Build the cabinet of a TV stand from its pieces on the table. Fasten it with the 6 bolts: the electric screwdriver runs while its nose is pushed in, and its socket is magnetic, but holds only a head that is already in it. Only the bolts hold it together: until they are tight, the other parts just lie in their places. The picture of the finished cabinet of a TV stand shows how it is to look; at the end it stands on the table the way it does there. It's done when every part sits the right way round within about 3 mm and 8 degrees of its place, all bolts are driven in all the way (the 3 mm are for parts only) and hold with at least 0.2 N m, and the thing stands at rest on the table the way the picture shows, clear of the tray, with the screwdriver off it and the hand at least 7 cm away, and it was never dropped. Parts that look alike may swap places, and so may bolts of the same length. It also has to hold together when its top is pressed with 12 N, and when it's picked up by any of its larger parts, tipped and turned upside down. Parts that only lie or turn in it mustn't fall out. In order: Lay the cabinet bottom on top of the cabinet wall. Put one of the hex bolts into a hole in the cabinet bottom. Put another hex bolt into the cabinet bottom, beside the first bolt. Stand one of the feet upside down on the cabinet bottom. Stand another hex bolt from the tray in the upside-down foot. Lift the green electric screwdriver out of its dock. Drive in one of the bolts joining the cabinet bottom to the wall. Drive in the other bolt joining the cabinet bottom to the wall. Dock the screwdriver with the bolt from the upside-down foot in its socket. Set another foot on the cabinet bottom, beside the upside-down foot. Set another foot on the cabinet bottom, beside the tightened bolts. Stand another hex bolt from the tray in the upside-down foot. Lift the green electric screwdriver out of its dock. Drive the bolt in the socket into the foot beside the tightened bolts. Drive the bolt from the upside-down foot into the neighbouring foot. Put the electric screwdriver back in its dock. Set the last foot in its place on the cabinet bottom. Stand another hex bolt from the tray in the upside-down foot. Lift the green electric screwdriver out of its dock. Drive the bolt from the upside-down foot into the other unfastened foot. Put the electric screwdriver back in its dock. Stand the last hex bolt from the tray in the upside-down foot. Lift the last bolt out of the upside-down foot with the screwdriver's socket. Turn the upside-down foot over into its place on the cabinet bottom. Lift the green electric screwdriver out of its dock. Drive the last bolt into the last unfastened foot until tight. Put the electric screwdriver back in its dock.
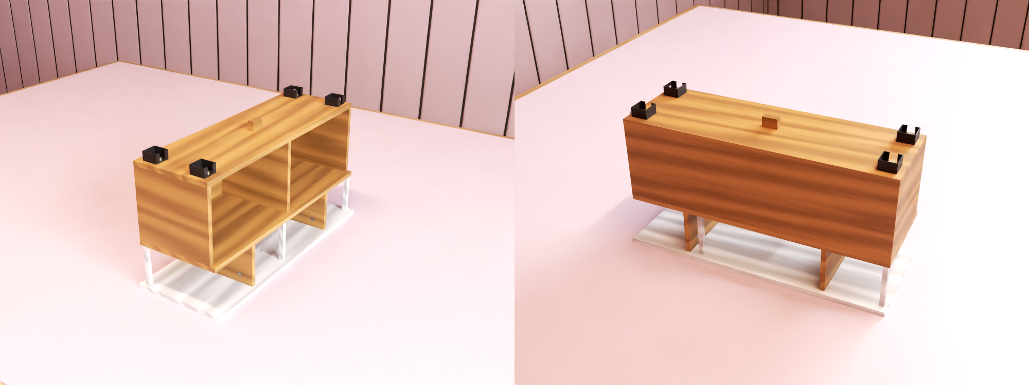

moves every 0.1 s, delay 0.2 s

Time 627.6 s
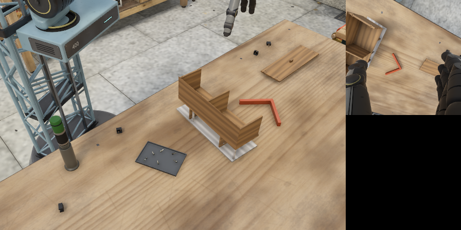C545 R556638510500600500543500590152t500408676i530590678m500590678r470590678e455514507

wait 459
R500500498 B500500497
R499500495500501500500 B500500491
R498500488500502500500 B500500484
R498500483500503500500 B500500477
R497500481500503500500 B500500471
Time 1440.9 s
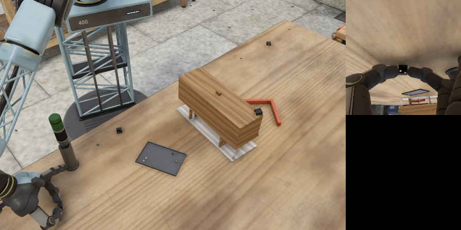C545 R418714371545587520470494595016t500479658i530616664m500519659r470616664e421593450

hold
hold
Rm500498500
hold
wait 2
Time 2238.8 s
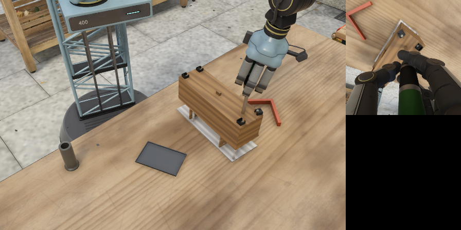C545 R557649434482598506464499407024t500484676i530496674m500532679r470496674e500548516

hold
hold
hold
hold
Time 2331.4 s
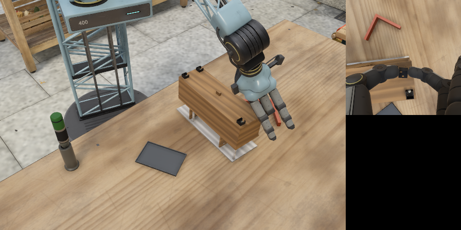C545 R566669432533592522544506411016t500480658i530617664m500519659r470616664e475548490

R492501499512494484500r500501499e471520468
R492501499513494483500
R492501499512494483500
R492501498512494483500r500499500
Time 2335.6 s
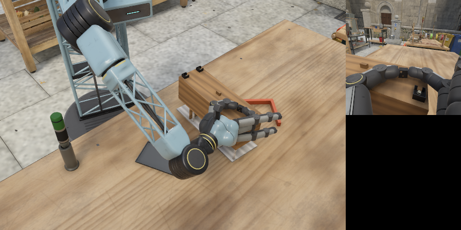C545 R554673434562502579579497438016t500480657i530617664m500519660r470615664e442610449

hold
hold
hold
hold
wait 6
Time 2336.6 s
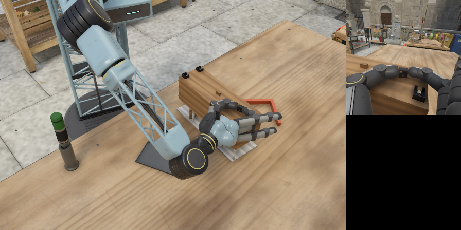C545 R554673434562502579579497438016t500480657i530617664m500519660r470615664e442610449

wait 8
R500501500
R500502500
R500503500
R500502500m500498499
hold
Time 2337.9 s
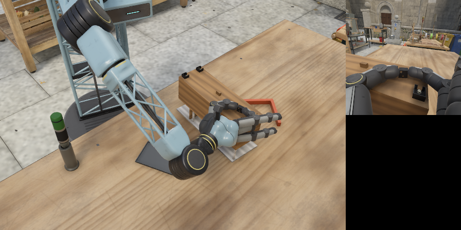C545 R554673434562502579579497438016t500480657i530617664m500519660r470615664e442611449

Ri500502499m500499499
Ri500501500m500500501
Rt500499500m500501500
hold
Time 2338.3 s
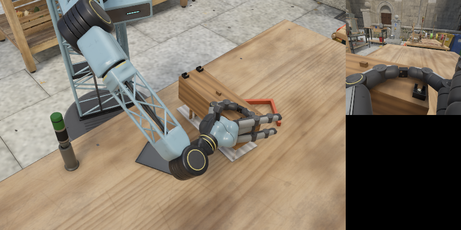C545 R554674434562502579579497438016t500480657i530618663m500519659r470615664e442611449

Rt500498500m500502500
Rt500498500m500502500
Rt500496500i500503498m500504500r500502499
Rt500496500i500506495m500503500r500505496
Ri500506495r500507495
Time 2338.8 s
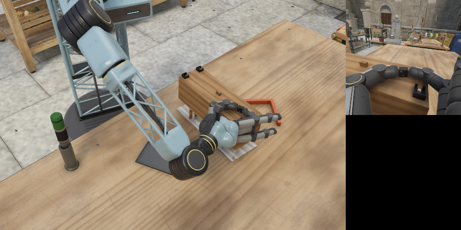C545 R554674434562502579579497438020t500478658i530616665m500521660r470615664e442611449

Ri500506495r500507495
Ri500504496r500505496
R499499499
R498497498i500502498r500502498
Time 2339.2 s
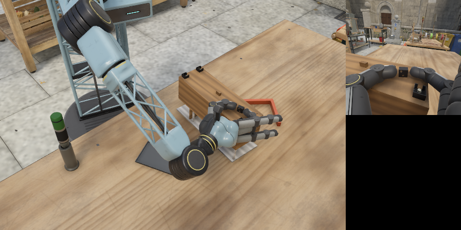C545 R554674434562502579579497438025t500475657i530622659m500523660r470623658e442611449

R497496497i500505496
R498495497i500505496
Ri500503497
Rr500503497
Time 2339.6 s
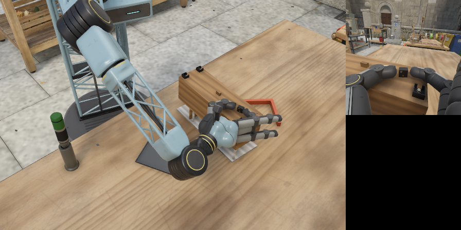C545 R553673433562502579579497438026t500475657i530623658m500523660r470623659e442611449

hold
Ri500503497
hold
R499500500
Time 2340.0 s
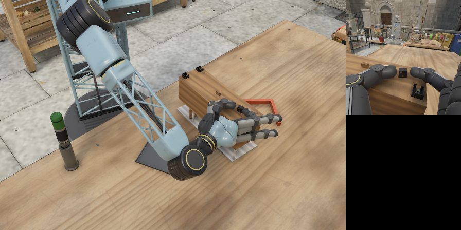C545 R553672432562502579579497438026t500474657i530622660m500523660r470622659e442611449

hold
hold
hold
hold
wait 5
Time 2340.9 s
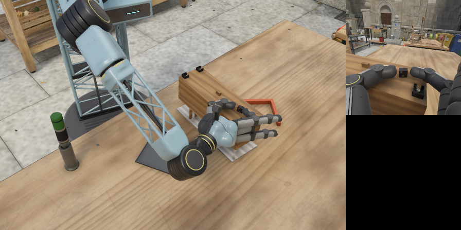C545 R553672432562502579579497438026t500474657i530622659m500523660r470622659e442611449

hold
hold
hold
hold
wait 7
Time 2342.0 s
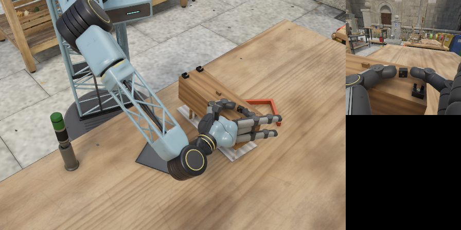C545 R553672432562502579579497438026t500474657i530622659m500523660r470622659e442611449

hold
hold
hold
hold
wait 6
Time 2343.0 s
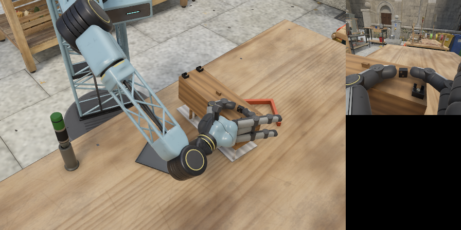C545 R553672432562502579579497438026t500474657i530622659m500523660r470622659e442611449

hold
hold
hold
hold
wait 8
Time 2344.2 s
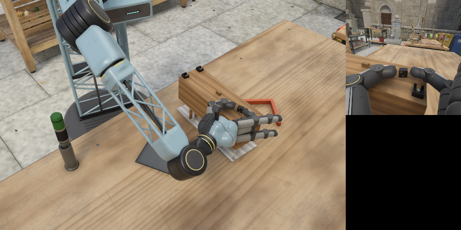C545 R553672432562502579579497438026t500474657i530622659m500523660r470622659e442611449

hold
hold
hold
hold
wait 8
